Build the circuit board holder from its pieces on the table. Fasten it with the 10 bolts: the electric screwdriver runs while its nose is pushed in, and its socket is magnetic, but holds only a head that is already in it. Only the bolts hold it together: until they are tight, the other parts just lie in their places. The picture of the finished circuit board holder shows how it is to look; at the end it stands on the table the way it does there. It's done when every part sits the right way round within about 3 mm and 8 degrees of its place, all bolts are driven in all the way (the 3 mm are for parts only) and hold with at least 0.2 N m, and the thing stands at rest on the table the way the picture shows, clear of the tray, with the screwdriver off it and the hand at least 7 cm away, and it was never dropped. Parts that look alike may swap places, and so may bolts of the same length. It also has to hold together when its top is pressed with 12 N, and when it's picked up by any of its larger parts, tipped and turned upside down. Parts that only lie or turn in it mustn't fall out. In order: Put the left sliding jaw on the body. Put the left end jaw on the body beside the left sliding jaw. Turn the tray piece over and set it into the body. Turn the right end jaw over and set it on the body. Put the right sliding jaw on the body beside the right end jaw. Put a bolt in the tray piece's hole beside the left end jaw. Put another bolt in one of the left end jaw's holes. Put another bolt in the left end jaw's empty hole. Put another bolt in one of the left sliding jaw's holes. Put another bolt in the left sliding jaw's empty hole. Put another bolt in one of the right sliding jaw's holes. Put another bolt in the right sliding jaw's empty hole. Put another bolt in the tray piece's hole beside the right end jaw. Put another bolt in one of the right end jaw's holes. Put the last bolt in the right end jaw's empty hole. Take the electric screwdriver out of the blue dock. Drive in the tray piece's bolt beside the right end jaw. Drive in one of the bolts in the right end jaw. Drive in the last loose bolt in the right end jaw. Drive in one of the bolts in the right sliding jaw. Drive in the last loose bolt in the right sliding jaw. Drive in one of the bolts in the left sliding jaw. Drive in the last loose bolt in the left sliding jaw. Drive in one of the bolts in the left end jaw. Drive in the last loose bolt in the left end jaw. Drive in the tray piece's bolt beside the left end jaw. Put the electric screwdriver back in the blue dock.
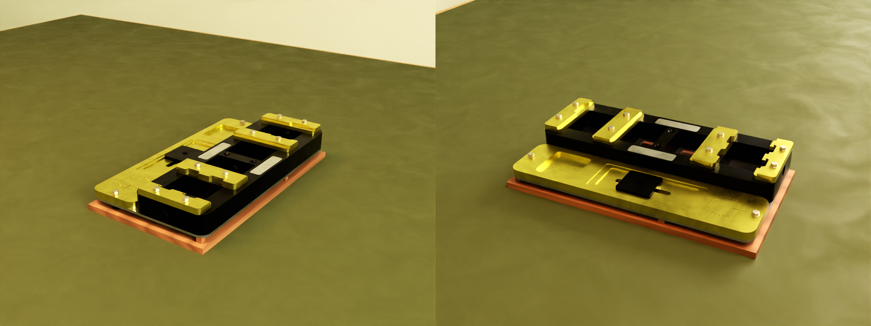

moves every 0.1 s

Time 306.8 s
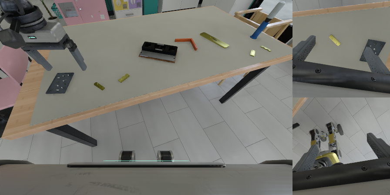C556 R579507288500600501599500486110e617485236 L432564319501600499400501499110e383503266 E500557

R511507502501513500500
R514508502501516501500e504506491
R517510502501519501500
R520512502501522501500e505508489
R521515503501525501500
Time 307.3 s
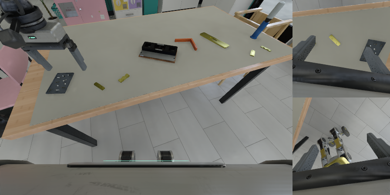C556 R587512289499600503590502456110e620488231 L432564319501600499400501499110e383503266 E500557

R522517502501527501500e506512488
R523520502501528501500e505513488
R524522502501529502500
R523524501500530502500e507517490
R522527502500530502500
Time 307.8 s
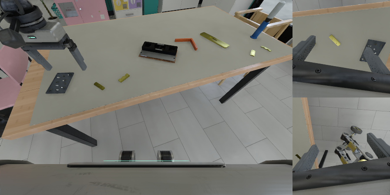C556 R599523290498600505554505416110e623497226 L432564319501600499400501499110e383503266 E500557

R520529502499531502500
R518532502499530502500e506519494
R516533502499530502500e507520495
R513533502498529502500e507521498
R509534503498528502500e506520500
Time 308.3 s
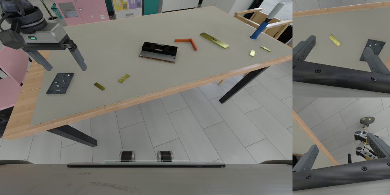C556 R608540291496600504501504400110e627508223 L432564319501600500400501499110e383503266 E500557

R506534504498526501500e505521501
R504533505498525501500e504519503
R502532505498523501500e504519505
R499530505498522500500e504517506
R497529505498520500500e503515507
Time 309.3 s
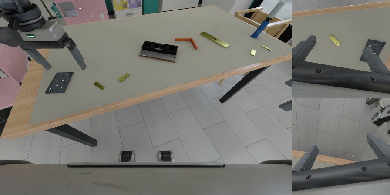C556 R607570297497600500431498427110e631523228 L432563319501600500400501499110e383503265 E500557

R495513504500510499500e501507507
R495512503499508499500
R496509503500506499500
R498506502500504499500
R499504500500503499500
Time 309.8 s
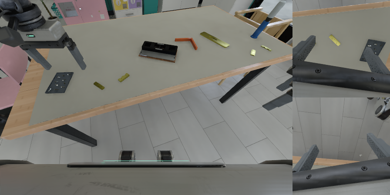C556 R605575298499600500422500437110e631524231 L432563319501600499400501499110e383503265 E500557

R499502500
hold
hold
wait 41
B500500499
R502500498 L502500501 B500500494
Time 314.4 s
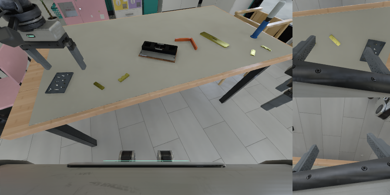C556 R605575298500600500421500438110e631524231 L432563319501600499400501499110e383503265 E500557

R504500494500502500500 L506500504500501500500 B501500484
R508501489500503500500 L510500507500503500500 B502500474
R510501486500504500500 L514500509500504500500 B503500464
R510500484500504500500 L515500509500504500500 B503500455
R510500484500504500500 L515500509501504500500 B504500447
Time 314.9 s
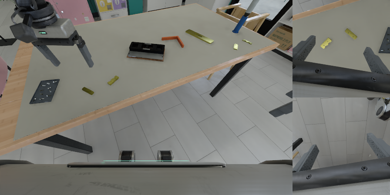C556 R609576292500600500418500443110e630522226 L438563323501600499400501504110e386501268 E500557

R509500485500504501500 L514500508500504500500 B504500440
R508500486500504501500 L513500508500504500500 B505500434
R508500487500503500500 L512500507500503500500 B505499428
R507500489500503500500 L511500505500503500500 B505499424
R505500491 L509500505501503500500 B505499421
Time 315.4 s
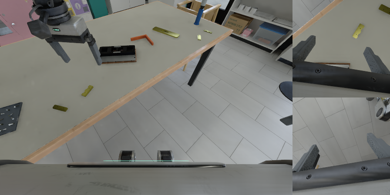C556 R614576285499600500414500449110e628519218 L444563326500600499401500511110e390499273 E500557

R503500492499502500500 L507500503501502500500 B505500419
R502500495 L504500502500501500500 B506500418
R501500497e500503498 B506500419
R500500500 B506500422
R499500502 L498500499 B505499425
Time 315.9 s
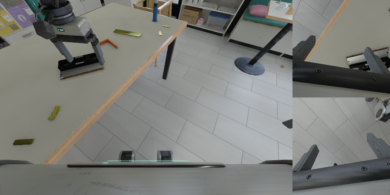C556 R614576283499600500413499450110e627520215 L446564327500600499401500512110e392499275 E500557

R498500505500499499500 L496500498500499500500 B505499429
R497500507500498500500 L494500497500498500500 B504500435
R495500509500498500500 L492500496500497500500 B504500442
R494499510500497500500 L489500494501497500500 B503500450
R494500512500497500500 L488500494501497500500 B503500458
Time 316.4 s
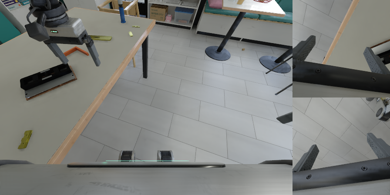C556 R612576288499600500416499446110e628521218 L442564325500600500400500508110e390500274 E500557

R492500514500497500500 L487500493500497500500 B502500467
R490500515500496500500 L486500492500496500500 B502500476
R490500516500495500500 L485500491500496500500 B501500487
R490500517500496500500 L485500490500496500500
R490500515500496500500 L486500491500496500500e491503486
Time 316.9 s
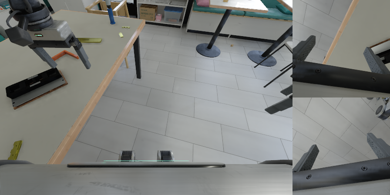C556 R607576296499600500420499440110e630523227 L434564320500600500400500501110e385503269 E500557

R492500511 L490500493500497500500
R496500506 L495500496499498500500
R498500502500499500500 L498500498
R500500500
R500500500
hold
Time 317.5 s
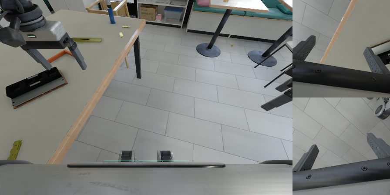C556 R605576298499600499421499438110e631525231 L432563319500600499400500499110e383503266 E500557

hold
R500500501 L499500500
R500500500 L500500500
hold
hold
B506500501
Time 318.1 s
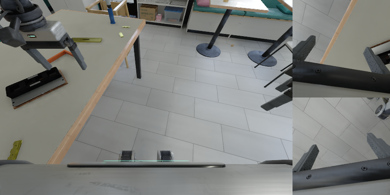C556 R605576298499600499421499438110e631525231 L432563319500600499400500499110e383503266 E500557

R499500501 L499500499 B518500503
R498501504500499500500 L498501500500499500500 B532500506
R498501506 L497501500 B544500508
R498500505 L497501499 B553501510
R498500504500499500500 L497500498500499500500 B559501511
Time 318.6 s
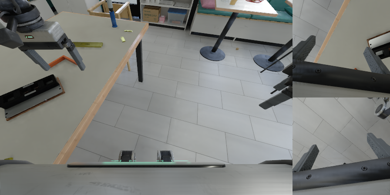C556 R604576300499600500422499438110e631525229 L431563318500600500400500498110e382504262 E500557

R498500503 L497500499 B562501511
B562500511
L500500500 B558500511
B551500510
R500500498 L501500500 B542501508
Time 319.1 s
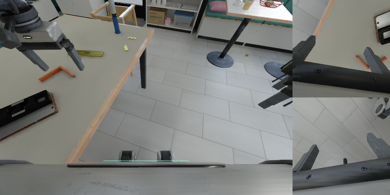C556 R604576300499600500422499437110e631525230 L430563317500600500400500497110e382504262 E500557

R501500497 L502500500 B530501505
R502500496500501500500 L502499501500501500500 B517500503
R502499495 L503499501 B506500503
L502499499 B501500507
R498500502500499500500 L497500497500499500500 B503500514
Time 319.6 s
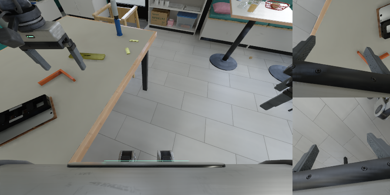C556 R604576299499600500422499438110e631525231 L431563318500600500400500497110e383504266 E500557

R494500509500498500500 L492500495500498500500 B507500523
R491500513500497500500 L490501494500497500500 B510500532
R490500513500496500500 L488501492500496500500 B512500540
R490500513500496500500 L488500490500496500500 B515501547
R490500513500497500500 L489500491500497500500 B517501553
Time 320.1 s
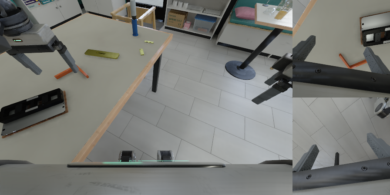C556 R599576305499600500426499433110e631527236 L426563314500600500400500491110e380507261 E500557

R490500512500497500500 L489500492500497500500 B518501559
R492500510500497500500 L490500492499497500500 B519501565
R493500509500497500500 L492500492499497500500 B521501571
R492500509500497499500 L492501493500497500500 B522501575
R493500508 L493500494 B523502578
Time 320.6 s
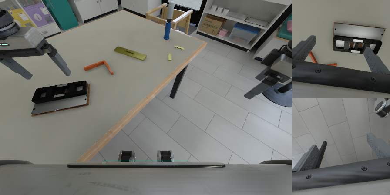C556 R595576310500600499429499429110e630529247 L421563310500600499401500486110e376511254 E500557

R494499506500498500500 L494500495500499500500 B524502580
R495500505 L496500496500499500500 B525502582
R497500503 L497500497 B525502583
R498500502500499500500 L498500498500499500500 B525502584
B524502583
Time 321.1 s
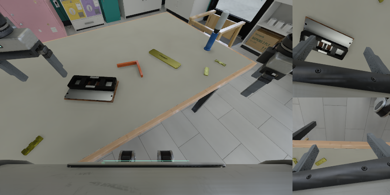C556 R593576312499600499431499428110e630530245 L419563308501600500401501484110e375513254 E500557

R500500500 L500500500 B524502581
R502500498501501500500 L501500501 B523501578
R503500497 L503500503 B522501575
R504500495500501500500 L504500503500501501500 B521501571
R504500494500502500500 L504500504500502501500 B520502566
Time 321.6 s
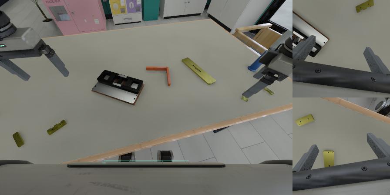C556 R595576311499600499430499429110e630530245 L420563309500600500401500485110e376512254 E500557

R505500493500502500500 L505500506500503500500 B518501560
R506500492500502500500 L507499506 B516501554
R508500491500503500500 L509499506500502500500 B514500547
R509500490500503500500 L509500508500503500500 B512500540
R509500489500503500500 L510500509500504500500 B510500533
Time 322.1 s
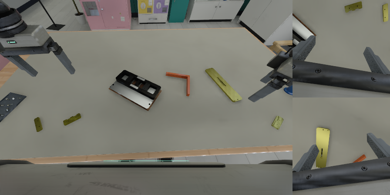C556 R599576306499600499427499432110e631528241 L424563313500600500400500490110e378509258 E500557

R509500488500503500500 L510500508500504500500 B507501525
R509500488500504500500 L511500508500503500500e508489512 B505500516
R510500486500504500500 L512500509500503500500 B502500507
R511500487500504500500 L513499510500504500500
R509500489500503500500 L510500507500503500500
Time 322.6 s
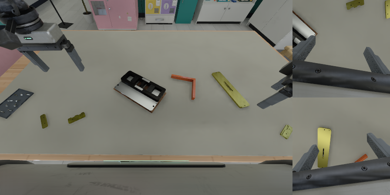C556 R604576300500600499422499437110e631525234 L430564318500600499400500497110e381505264 E500557

R505499493 L506500505500502500500
R502500496500501500500 L503500502
hold
L501500500
hold
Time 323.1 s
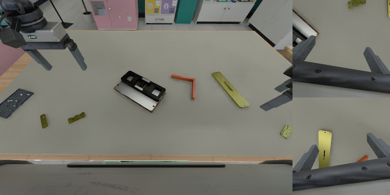C556 R605576298499600499421499438110e631524231 L432564319500600499400500498110e383504266 E500557

hold
R501500500
hold
R500500500
R499500500
hold
